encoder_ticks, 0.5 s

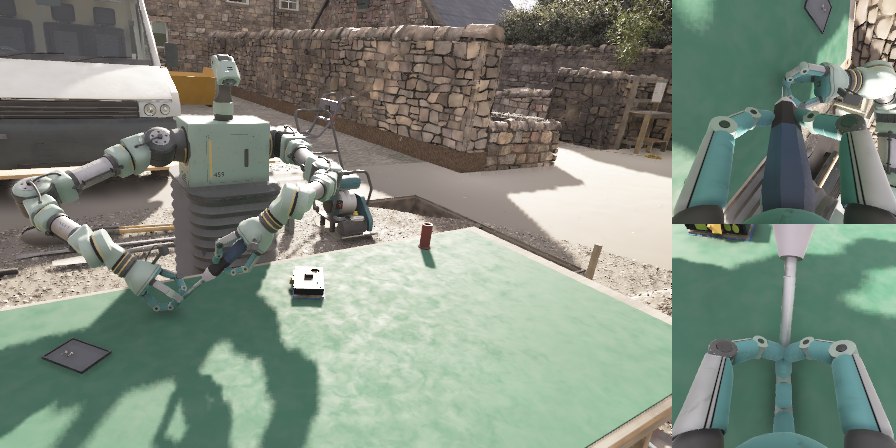R joints 46 69 -63 104 -76 44 -132, 489 -258 40, 35 72 -60, 70 -62 -35, 0, tips 0 -8 131, 5 4 130, -7 3 131. L joints 84 0 -82 52 -84 88 -66, 535 -164 151, -30 -64 -71, 16 -77 62, 26, tips 0 21 144, 15 -11 144, -20 -10 145. Torso joints 282. Base. Camera 1522 -455 650, -80 49 -35, 50 86 7
2568,2836,1326,3228,1180,2552,541,0,0,-8,131,5,4,130,-7,3,131,3005,2050,1118,2643,1087,3047,1293,26,0,21,144,15,-11,144,-20,-10,145,282,0,0,2048

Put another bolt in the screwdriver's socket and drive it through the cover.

2568,2835,1326,3227,1179,2552,540,0,0,-6,130,3,2,129,-3,1,129,3031,2070,1121,2637,1097,3084,1269,11,0,-7,128,-14,11,118,13,12,118,282,0,0,2048
